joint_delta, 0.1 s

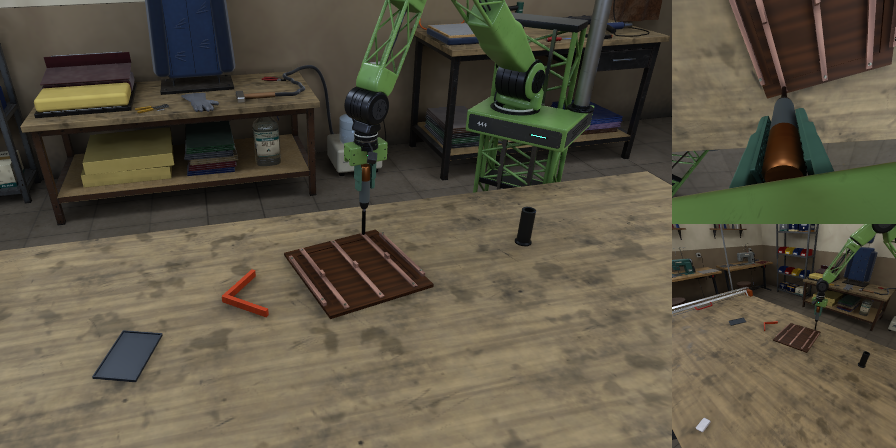R joints 9 44 106 0 29 109, 839 -121 164, 1 0 -100, 88 -48 1, 30. Torso joints 700. Base. Camera 2019 680 874, -69 -53 -50, -60 80 -1

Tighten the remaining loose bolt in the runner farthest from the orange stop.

R500502500502499500490 B500500500
